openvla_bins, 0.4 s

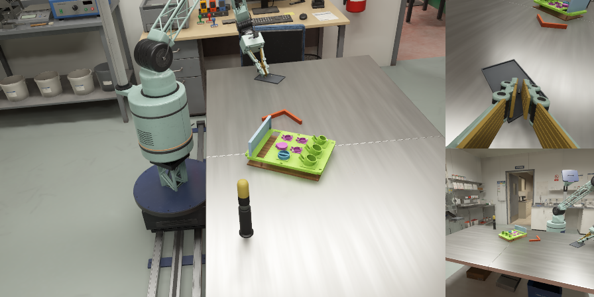R 233 -428 2193, 32 89 -32, -94 25 -23, 10. Base. Camera 1708, -9 -82 -57

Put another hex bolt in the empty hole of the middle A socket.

128 128 128 128 128 128 7 128 128 128
